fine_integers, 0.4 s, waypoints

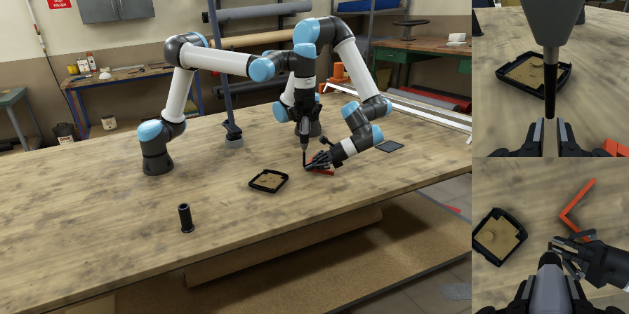R 474 144 242, 0 0 -100, 20 98 0, 31. L 484 168 56, -38 -80 -47, -91 42 1, 14. Camera 1444 -449 684, -85 27 -45, 34 94 -9
47370,14442,24240,3099,31244,11,3141,48425,16759,5596,11474,-17927,6810,1399

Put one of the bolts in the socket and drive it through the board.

46877,10893,24965,3100,31240,17,2158,48270,16572,5593,11465,-17910,6821,801
